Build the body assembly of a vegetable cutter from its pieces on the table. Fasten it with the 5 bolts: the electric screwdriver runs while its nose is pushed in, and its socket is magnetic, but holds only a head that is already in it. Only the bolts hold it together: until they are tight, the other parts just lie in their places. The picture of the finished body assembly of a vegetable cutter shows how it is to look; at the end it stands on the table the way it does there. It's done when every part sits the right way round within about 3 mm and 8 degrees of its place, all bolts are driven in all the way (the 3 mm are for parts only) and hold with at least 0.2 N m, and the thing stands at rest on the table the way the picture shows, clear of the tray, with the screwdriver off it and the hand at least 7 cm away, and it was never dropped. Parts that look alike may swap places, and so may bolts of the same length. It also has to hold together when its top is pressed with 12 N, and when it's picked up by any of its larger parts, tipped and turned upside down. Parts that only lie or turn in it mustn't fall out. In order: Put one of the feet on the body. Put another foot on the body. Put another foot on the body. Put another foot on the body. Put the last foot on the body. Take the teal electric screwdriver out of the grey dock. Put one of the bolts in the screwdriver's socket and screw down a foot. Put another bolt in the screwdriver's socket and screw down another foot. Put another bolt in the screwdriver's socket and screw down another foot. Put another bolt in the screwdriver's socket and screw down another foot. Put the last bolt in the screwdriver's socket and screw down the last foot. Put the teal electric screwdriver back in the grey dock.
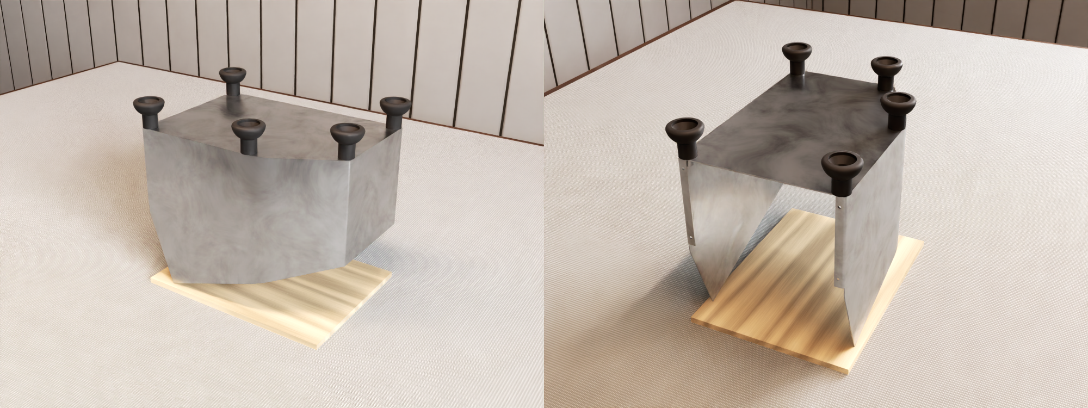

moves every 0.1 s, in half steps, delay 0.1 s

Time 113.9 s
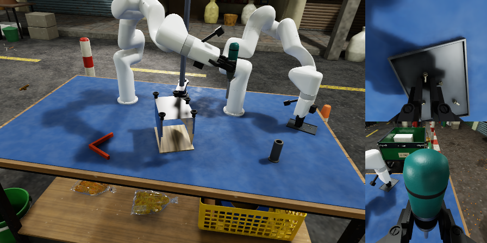C532 R545573466593534485484500401034e441543568 L662672527502600499574499567011e611549595

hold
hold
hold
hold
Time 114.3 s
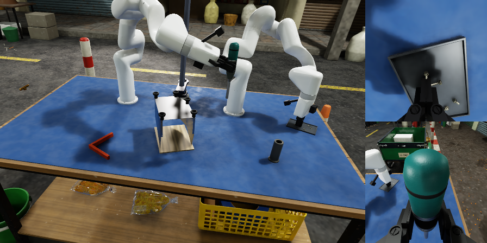C532 R545573466593534485484500401034e441543568 L662672527502600499574499567000e611549595

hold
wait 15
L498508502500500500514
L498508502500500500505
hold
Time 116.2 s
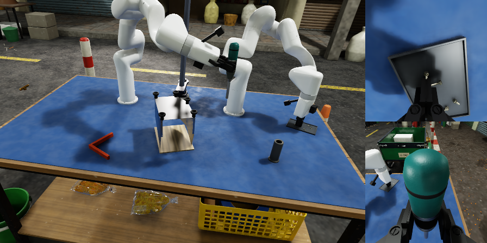C532 R545573466593534485484500401034e441543568 L662672527501600499574500567000e611549595

hold
hold
L498496502
L498482502
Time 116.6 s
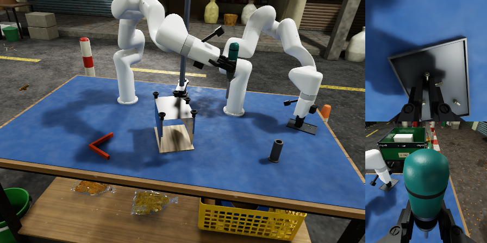C532 R545573466593534485484500401034e441543568 L662672527502600499574499567011e611549594

L498472500
L500466500
L500478500
L500498500
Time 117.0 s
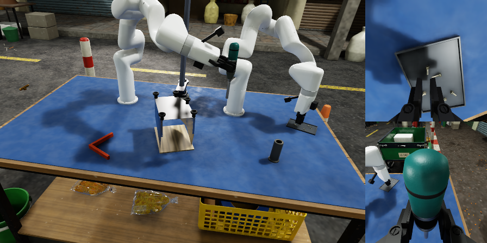C532 R545573466593534485484500401034e441543568 L661666527502600499574499567011e607548597

L498510500
L500510500
L500506500
L500504500
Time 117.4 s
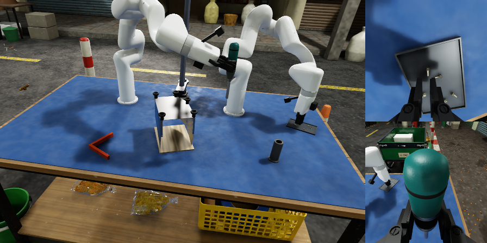C532 R545573466593534485484500401034e441543568 L661668527501600499574500567011e608548596

L500504500
hold
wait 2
L500500500
hold
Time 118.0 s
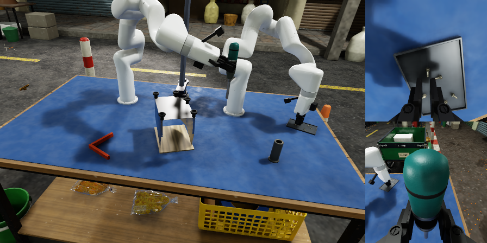C532 R545573466593534485484500401034e441543568 L661668527501600499574500567011e608548596

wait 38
L500500500500500500497
L500496500496500498500
L500492500489498491500
L502488502481498483500
L500486504478498478500
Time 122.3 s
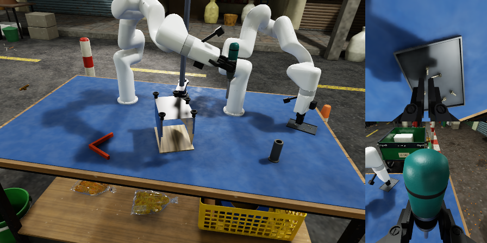C532 R545573466593534485484500401034e441543568 L661667527506600493573500568006e606548598

L500490504478498478500
L498498504479498482500
L498502504485498487500
L500506504491498491500
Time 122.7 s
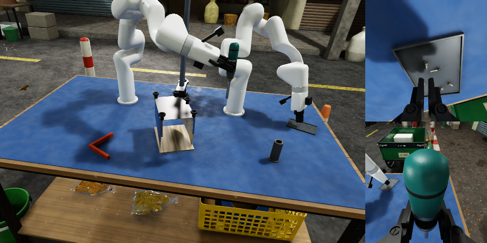C532 R545573466593534485484500401034e441543568 L661665528520596479572500569006e597547601

L498506500494500496500
L500506500
L498506500
L500506502
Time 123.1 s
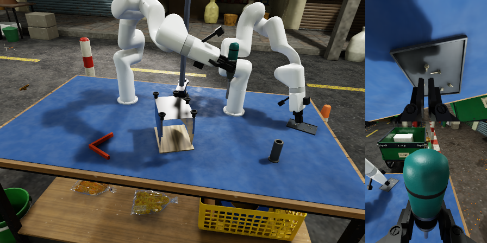C532 R545573466593534485484500401034e441543568 L661667528523594476572500569006e597545598

hold
hold
hold
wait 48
L500504498
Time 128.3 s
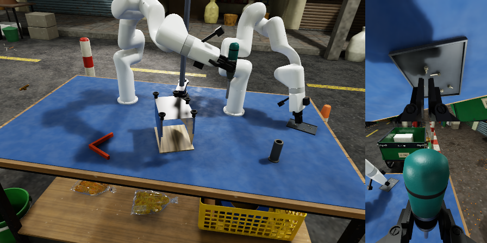C532 R545573466593534485484500401034e441543568 L661667528523594476572500569006e598545597

L500512498
L500516500
L502514502
L500510502
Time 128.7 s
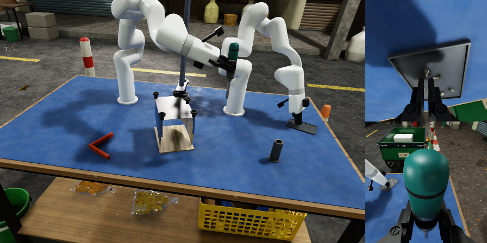C532 R545573466593534485484500401034e441543568 L661669528523594476572500569006e600544594

L500506500
L500506500
L502506500
hold
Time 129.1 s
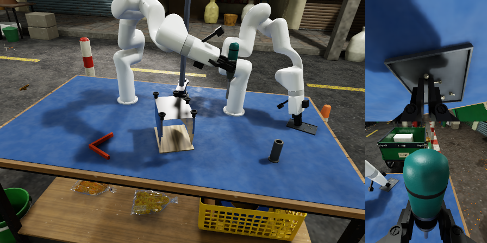C532 R545573466593534485484500401034e441543568 L661671528523594476572500569006e603545593

L500504498
hold
L500504500500500500495
hold
hold
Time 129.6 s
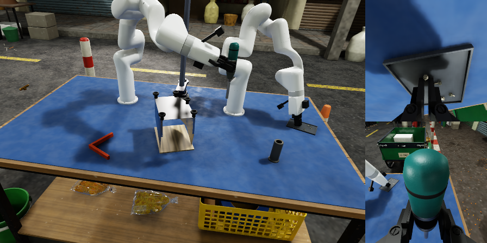C532 R545573466593534485484500401034e441543568 L661671528523594476572500569006e603545593

hold
L500500502
hold
L500504500
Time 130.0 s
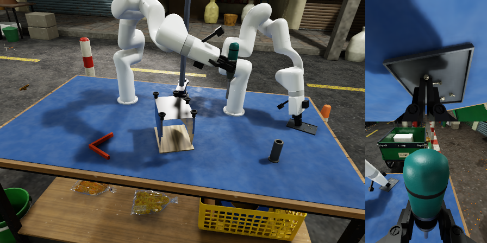C532 R545573466593534485484500401034e441543568 L661671528523594476572500569002e603545593

hold
hold
hold
hold
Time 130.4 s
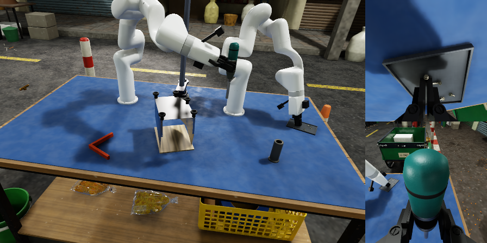C532 R545573466593534485484500401034e441543568 L661671528524594476572500569002e603545593

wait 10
L500502500
L500494498506500504500
L496490498511500511500
L492494495519500519500
L490498493524498524500
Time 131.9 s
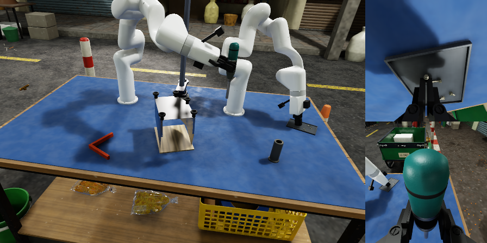C532 R545573466593534485484500401034e441543568 L661670528520596480572500569002e602545594

L489502491524500522500
L491506491519500517500
L496508496513500511500
L500508498508500507500
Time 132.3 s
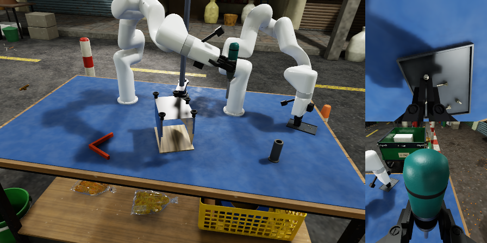C532 R545573466593534485484500401034e441543568 L659671526504600496572500570002e608547594

L500508500
L500508502
L500510500
L500510500
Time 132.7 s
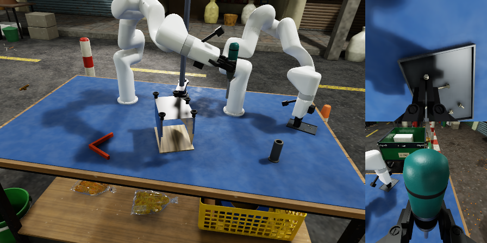C532 R545573466593534485484500401034e441543568 L659672526501600499572500570002e610547593

L500508500
hold
hold
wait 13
L500498502
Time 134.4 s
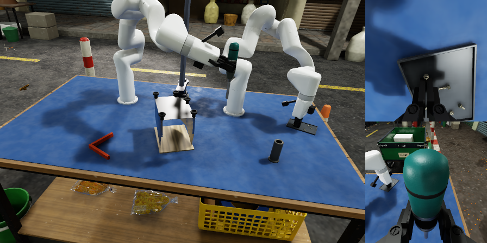C532 R545573466593534485484500401034e441543568 L659672526501600499572500570002e611547593

L500482502
L490460493502500502500
L473444482508500507500
L452442468513502513500
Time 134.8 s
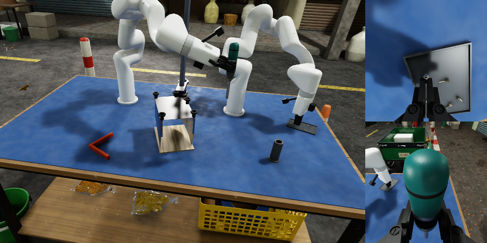C532 R545573466593534485484500401034e441543568 L657667525500600500572500570002e607547594

L435444457521500520500
L424450448524500524500
L418452440524500524500
L416458440524500524500
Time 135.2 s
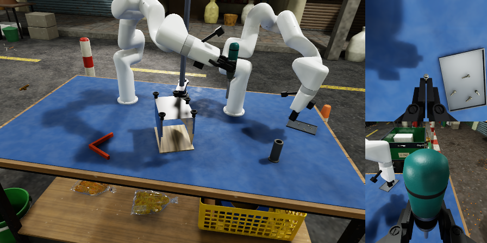C532 R545573466593534485484500401034e441543568 L643655515487598514572500570002e607545591

L416462442522500524500
L416466444522500524500
L414466441522500524500
L416464442522500522500
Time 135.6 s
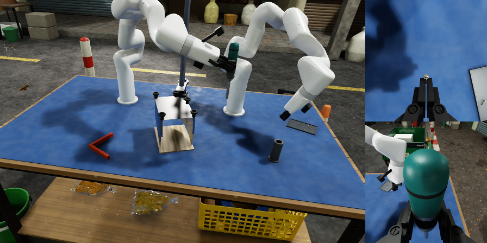C532 R545573466593534485484500401034e441543568 L625647503471591531572500569002e610542575

L414460441522500522500
L414460441522500522500
L414464443522500522500
L414466445522500522500
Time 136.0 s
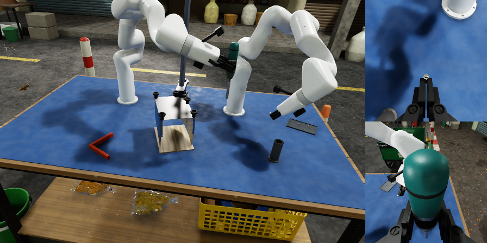C532 R545573466593534485484500401034e441543568 L606639490457579545572500570002e616544559

L414464447520500522500
L412462447522500522500e530546424
L414466449522500522500
L411468451522500522500
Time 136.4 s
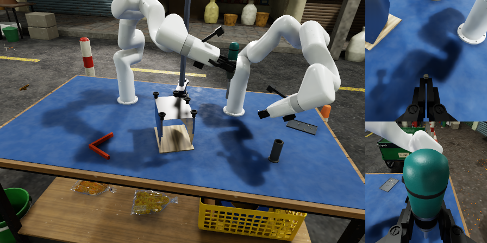C532 R545573466593534485484500401034e441543568 L587631478446562556572500569002e625554544

L411468451520500522500e506552424
L409466453520500524500
L411466455522500524500
L415468460522498522500e485552435
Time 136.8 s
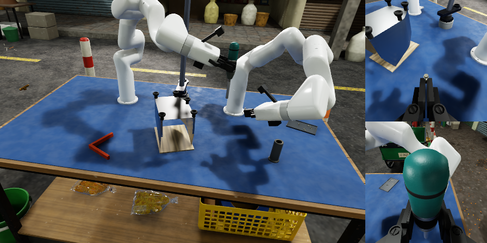C532 R545573466593534485484500401034e441543568 L568623468437543565572500569002e627565527

L418468468520498522500
L433472479515498517500
L451478490511500511500
L468480498
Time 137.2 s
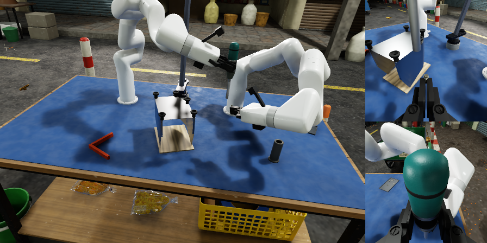C532 R545573466593534485484500401034e441543568 L551617462433525570572500569002e624575515

L482490505502498502500e496488504
L489494507
L493494508
L496496506
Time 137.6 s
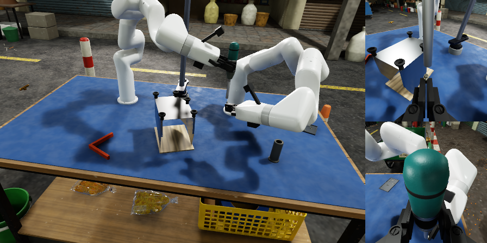C532 R545573466593534485484500401034e441543568 L547615463432522570572500569002e622574514

L498496504
hold
hold
L500500500
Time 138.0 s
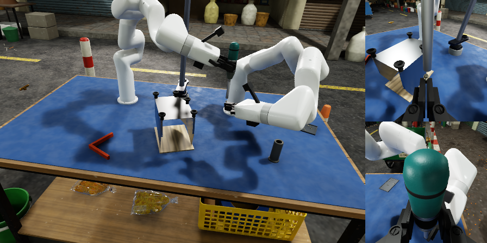C532 R545573466593534485484500401034e441543568 L547614464432522570572500570002e623574515

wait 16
R498504500
R496512500
R496516500 L500498500
R500512500
R502510500
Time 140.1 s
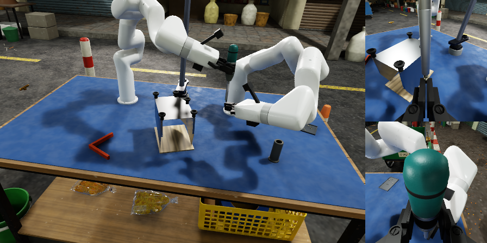C532 R544576466593534485484500401034e441543568 L547614464432522570572500570002e623574515

R500512500
R500512500
R502514500
R502514502
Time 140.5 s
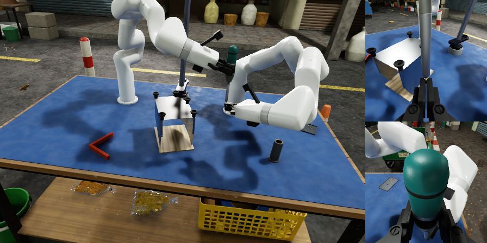C532 R544576466593534485484500401034e441543568 L547615464432523570572500570002e623573515

R500512502
R498512502
R496512498
R500512496
